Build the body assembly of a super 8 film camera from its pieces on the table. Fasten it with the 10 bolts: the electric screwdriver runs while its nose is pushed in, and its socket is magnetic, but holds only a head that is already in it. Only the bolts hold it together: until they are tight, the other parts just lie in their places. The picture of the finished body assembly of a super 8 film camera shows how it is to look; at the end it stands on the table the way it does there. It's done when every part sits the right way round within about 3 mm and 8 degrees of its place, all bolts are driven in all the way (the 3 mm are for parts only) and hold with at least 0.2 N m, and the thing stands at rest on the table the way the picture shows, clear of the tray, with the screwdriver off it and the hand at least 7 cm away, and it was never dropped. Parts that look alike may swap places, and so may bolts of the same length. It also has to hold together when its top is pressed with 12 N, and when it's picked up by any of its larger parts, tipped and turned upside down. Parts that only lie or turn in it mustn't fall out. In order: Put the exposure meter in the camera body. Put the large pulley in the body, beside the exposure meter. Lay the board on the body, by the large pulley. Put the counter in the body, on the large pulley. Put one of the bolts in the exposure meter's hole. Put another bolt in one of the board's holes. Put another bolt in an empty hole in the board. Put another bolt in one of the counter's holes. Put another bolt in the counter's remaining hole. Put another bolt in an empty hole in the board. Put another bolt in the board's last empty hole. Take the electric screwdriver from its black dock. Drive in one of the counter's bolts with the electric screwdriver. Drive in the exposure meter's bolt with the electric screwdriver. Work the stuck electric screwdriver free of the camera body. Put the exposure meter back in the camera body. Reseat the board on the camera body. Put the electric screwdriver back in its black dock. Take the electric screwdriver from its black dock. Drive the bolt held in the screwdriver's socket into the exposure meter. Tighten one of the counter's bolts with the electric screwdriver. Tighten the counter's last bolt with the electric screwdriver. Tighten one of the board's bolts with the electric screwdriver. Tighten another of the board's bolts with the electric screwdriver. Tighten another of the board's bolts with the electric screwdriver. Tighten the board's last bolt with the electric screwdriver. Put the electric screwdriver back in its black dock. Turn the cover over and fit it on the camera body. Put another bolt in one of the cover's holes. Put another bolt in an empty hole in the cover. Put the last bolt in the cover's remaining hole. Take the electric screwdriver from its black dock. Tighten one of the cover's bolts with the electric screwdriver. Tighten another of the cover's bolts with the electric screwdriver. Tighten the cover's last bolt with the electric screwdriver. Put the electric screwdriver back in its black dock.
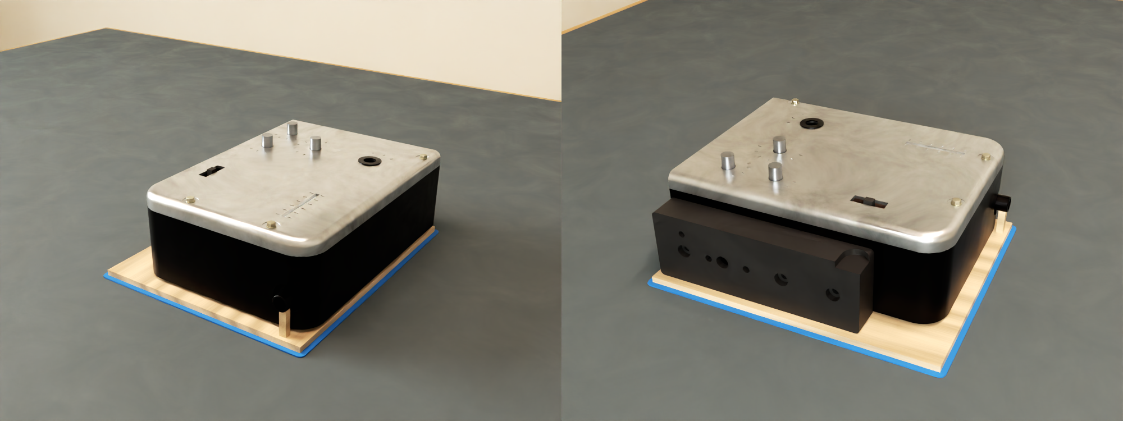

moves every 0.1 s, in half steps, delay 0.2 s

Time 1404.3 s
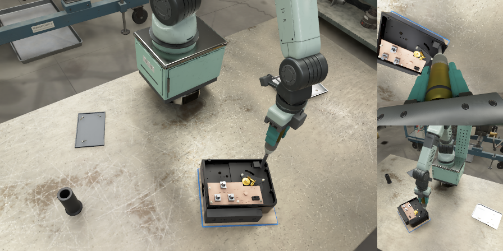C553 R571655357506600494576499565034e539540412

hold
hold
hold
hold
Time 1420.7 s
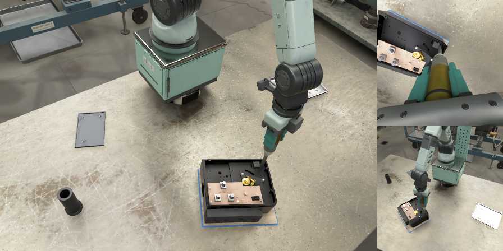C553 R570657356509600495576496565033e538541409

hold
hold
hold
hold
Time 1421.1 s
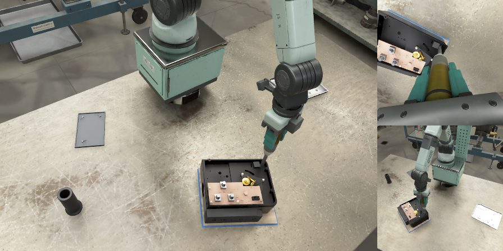C553 R570658356509600495576497565033e538541409

hold
hold
hold
hold
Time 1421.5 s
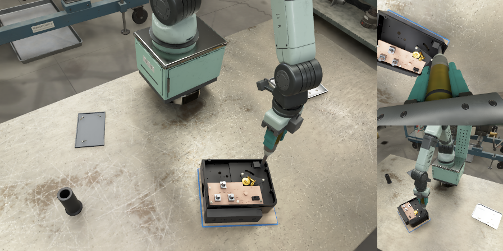C553 R570658356509599495576497565033e538541409

R500514504
hold
R499516503
R499516503510500494500
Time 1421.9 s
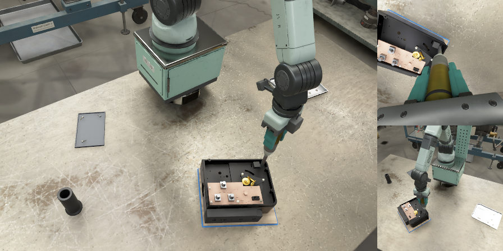C553 R570658356509599495576496565033e538541409

hold
hold
R499518506
hold
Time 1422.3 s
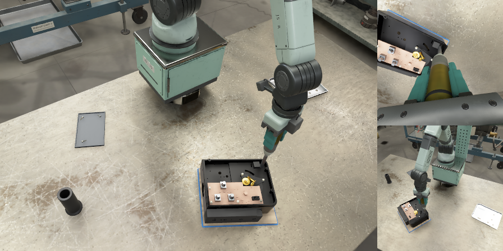C553 R570658356509599496576496564033e538541408

hold
hold
hold
hold
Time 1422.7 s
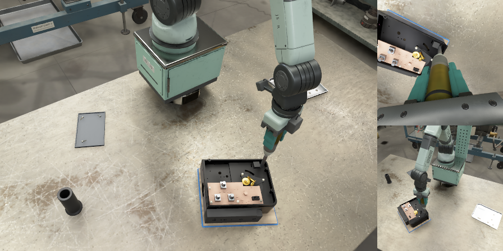C553 R570658356509599495576496564033e538541408

hold
hold
hold
hold
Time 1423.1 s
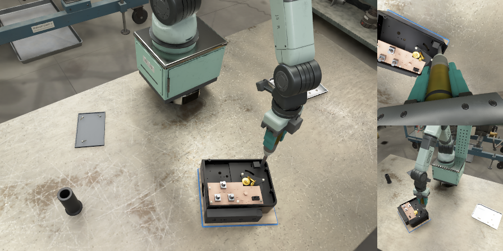C553 R570658356509599496576496564033e538541408

hold
hold
hold
R498516504510500494500
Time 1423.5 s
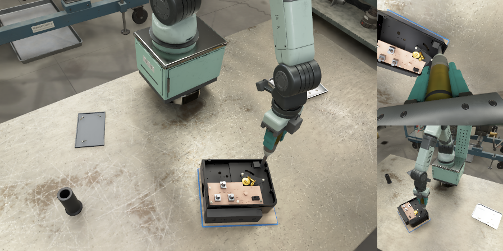C553 R570658356509599495576496564033e538541408

R498516504511498491500
R498518504
R500518504512500493500
hold
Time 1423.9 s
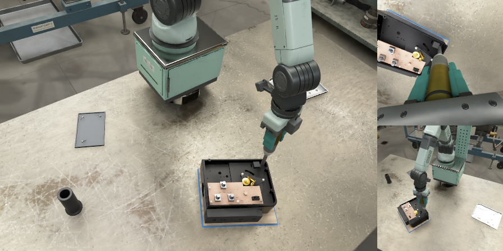C553 R570658356510599496576495565033e537541408

hold
R499518506
hold
hold
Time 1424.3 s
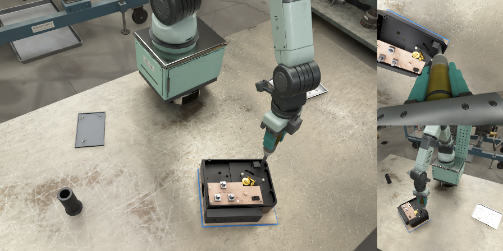C553 R570658356510599496576495565033e537541408

hold
hold
hold
hold
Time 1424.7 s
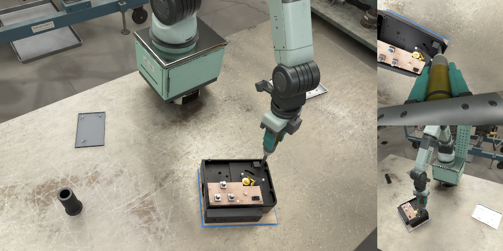C553 R570658356510599496576495565033e537541408

hold
hold
hold
hold
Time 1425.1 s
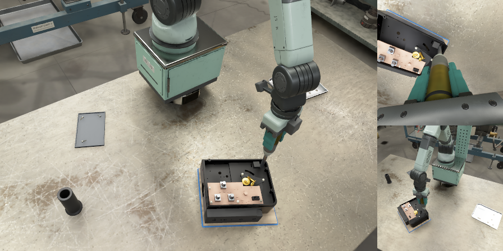C553 R570658356510599496576495564033e537541408

hold
hold
R499516506511500491500
R499516506513500490500
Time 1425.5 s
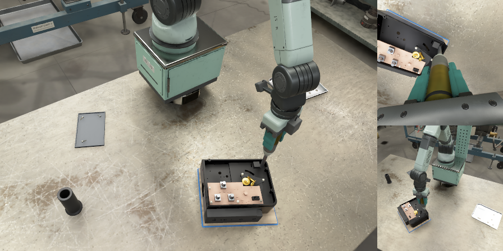C553 R570658356510599496576495564033e537541408

R498516504
hold
hold
R499516506
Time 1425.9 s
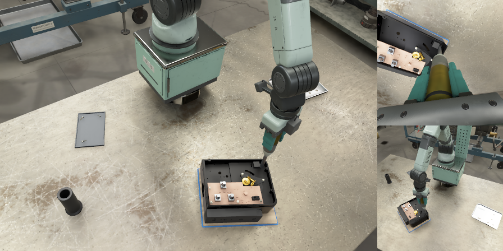C553 R569658356511599496576494564033e537541407

hold
hold
hold
hold
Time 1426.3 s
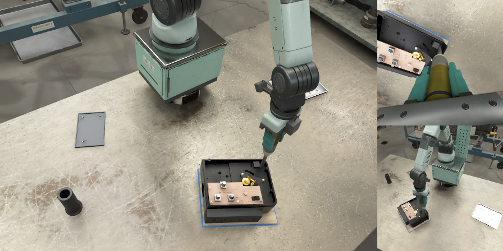C553 R569658355511599497576494564033e537541407

hold
hold
hold
hold
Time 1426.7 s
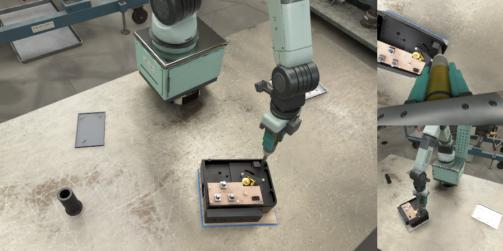C553 R569658355511599497576494564033e537541407

hold
hold
hold
hold
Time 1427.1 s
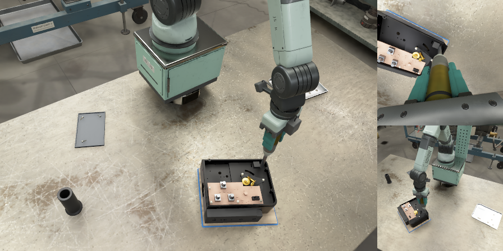C553 R569658355511599497576494564033e537541407

R499518503
hold
R498520504
hold
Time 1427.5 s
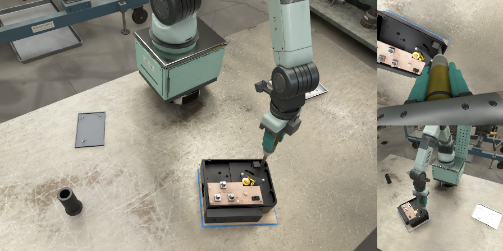C553 R569658355511599497576494564033e537541407

hold
hold
hold
hold
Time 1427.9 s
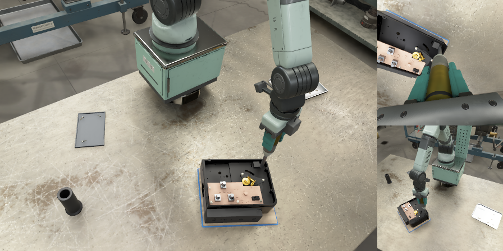C553 R569658355511599497576494564033e537541407

hold
hold
hold
hold
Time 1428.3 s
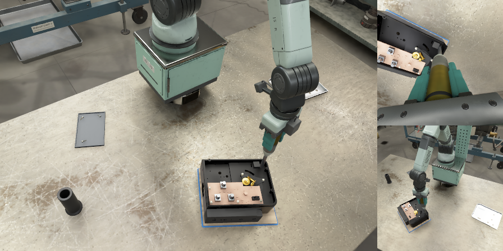C553 R569658355511599497576494564033e537541407

hold
hold
hold
hold
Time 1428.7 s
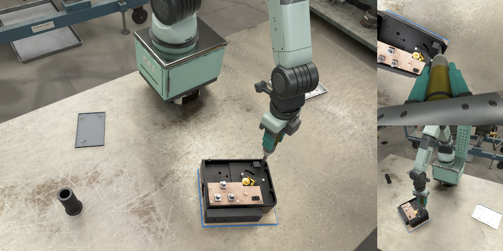C553 R569658355511599497576494564033e537541407

hold
hold
hold
hold
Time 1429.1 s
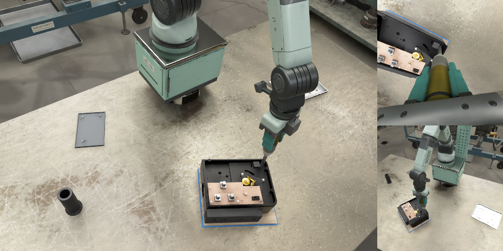C553 R569658355511599497576493564033e537541407

hold
hold
hold
hold
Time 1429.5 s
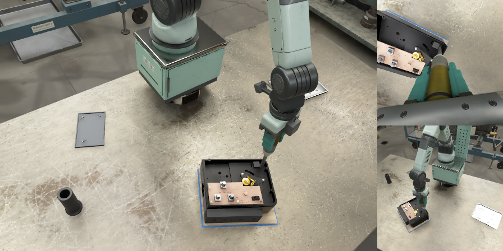C553 R569658355511599497576493564033e537541407

hold
hold
hold
hold
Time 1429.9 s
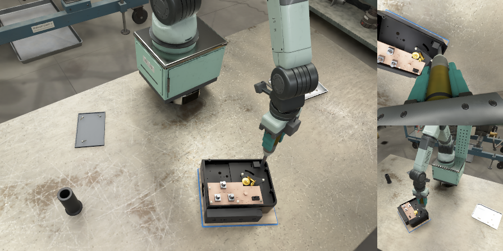C553 R569659355511599497576493564033e537541407

hold
hold
hold
hold
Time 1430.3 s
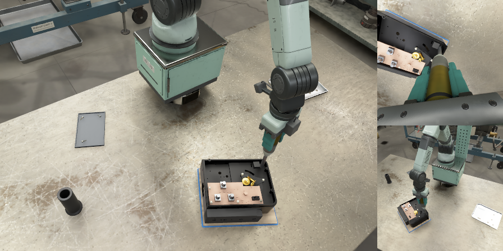C553 R569659355511599497576493564033e537541407

hold
hold
hold
hold
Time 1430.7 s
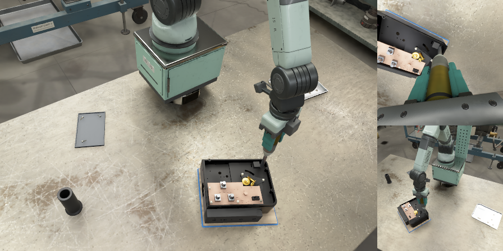C553 R569659355511599497576493564033e537541407

R499518503
R499516503
hold
hold
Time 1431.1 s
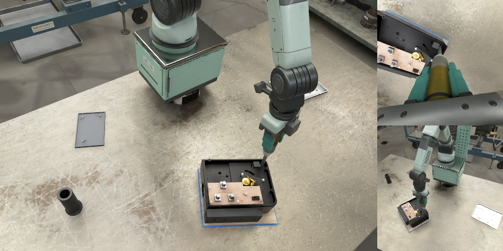C553 R569659355511599497576493564033e537541406

hold
hold
hold
hold
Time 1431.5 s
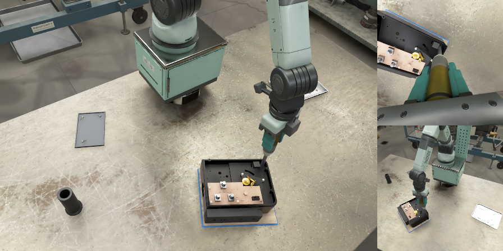C553 R569659355511599497576493564033e537541406

hold
hold
hold
hold
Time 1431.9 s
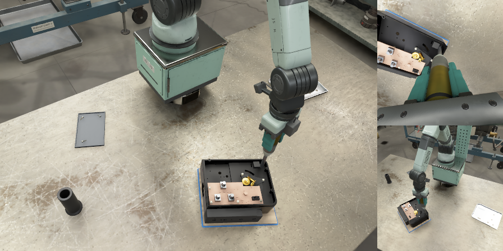C553 R569659355511599497576493564033e537541406

hold
hold
hold
hold
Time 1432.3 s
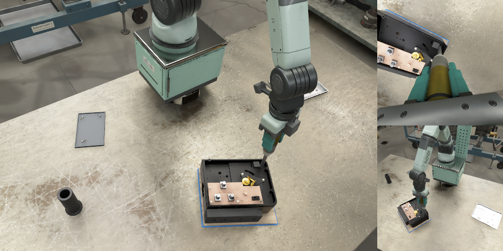C553 R569659355512599497576493564033e537541406

R499518506
R499514506
hold
hold
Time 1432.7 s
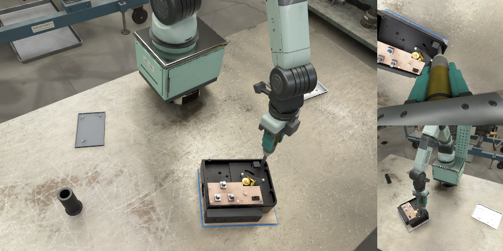C553 R569659355512599497576493564033e536541406

hold
R500498500500500500500
hold
hold
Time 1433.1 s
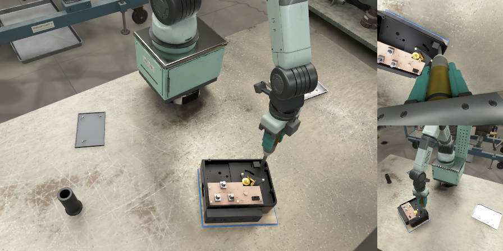C553 R569659355511599497576493565033e537541406

hold
hold
hold
hold
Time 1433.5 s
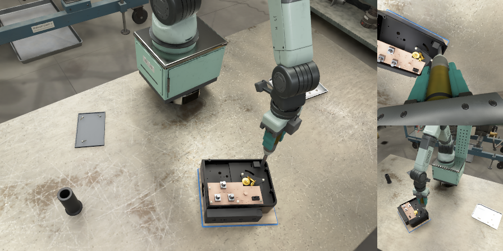C553 R570658356510599496576495565033e537541408

hold
hold
hold
hold
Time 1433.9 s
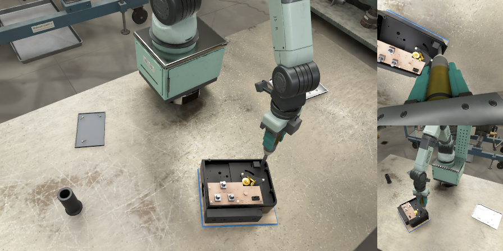C553 R570658356511599497576494565033e537541407

hold
hold
hold
hold
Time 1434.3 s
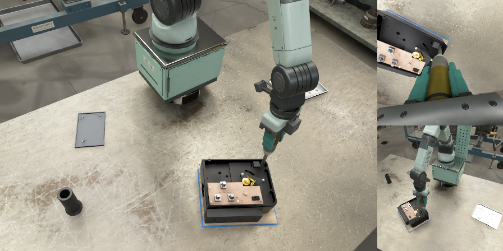C553 R570658356511599496576494565033e537541407

R499506498
hold
R499502498
hold
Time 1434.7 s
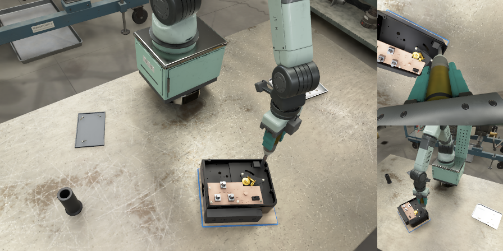C553 R570658356510599497576494565033e537541407

hold
hold
hold
hold
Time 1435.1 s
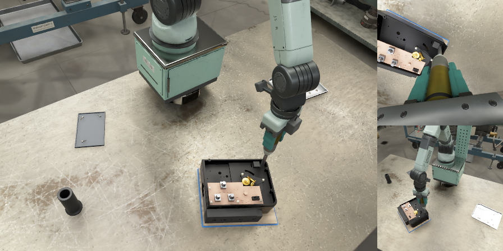C553 R570658356510599496576495565033e537541408

hold
hold
hold
hold
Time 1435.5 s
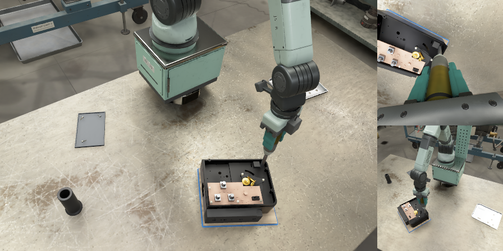C553 R570658356511599496576494565033e537541407

hold
hold
hold
hold
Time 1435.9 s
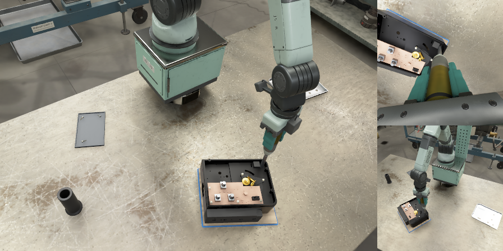C553 R570658356510599496576495565033e537541408

hold
hold
hold
hold
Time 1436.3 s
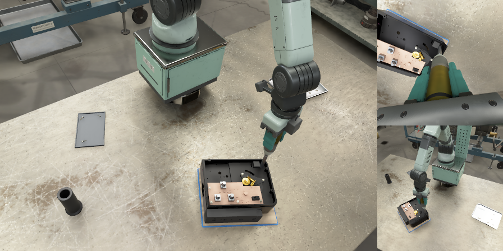C553 R570658356511599496576494565033e537541408

hold
hold
hold
hold
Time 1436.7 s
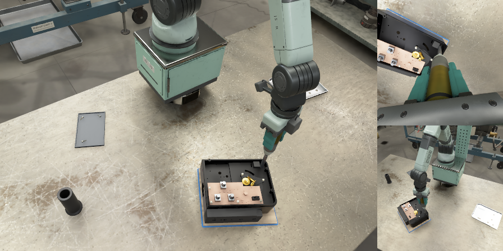C553 R570658356510599496576495565033e537541408

hold
hold
hold
hold
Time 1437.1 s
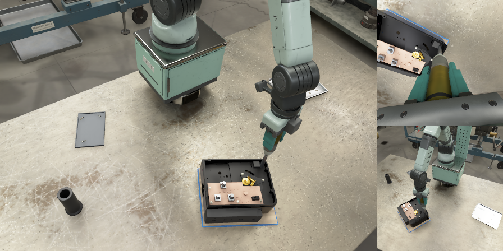C553 R570658356511599496576495565033e537541408

hold
hold
hold
hold
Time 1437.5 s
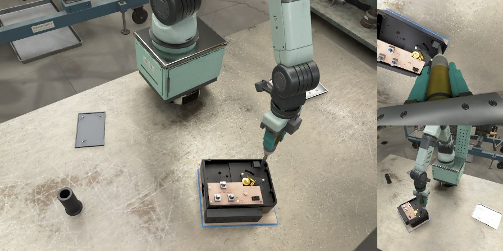C553 R570658356510599496575495566034e537541408

hold
hold
hold
hold
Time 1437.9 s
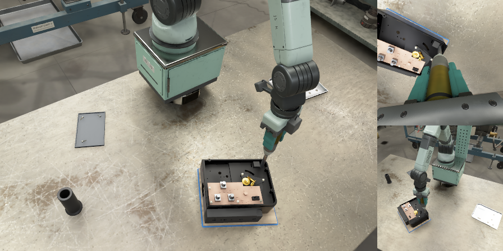C553 R570658356511599496576495565034e537540408

hold
hold
hold
hold
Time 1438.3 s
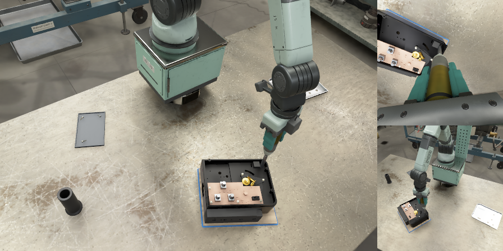C553 R570658356511599496576495565033e537541408

hold
hold
hold
hold
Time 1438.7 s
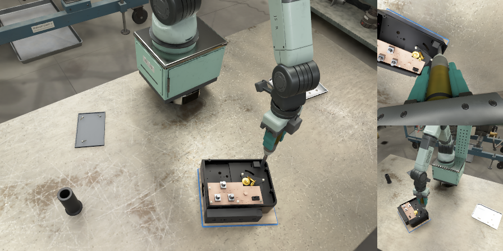C553 R570658356510599496576495565034e537541408

hold
hold
hold
hold
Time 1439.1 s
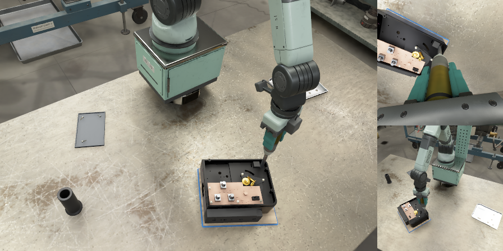C553 R570658356510599496576495565033e537541408

hold
hold
hold
hold
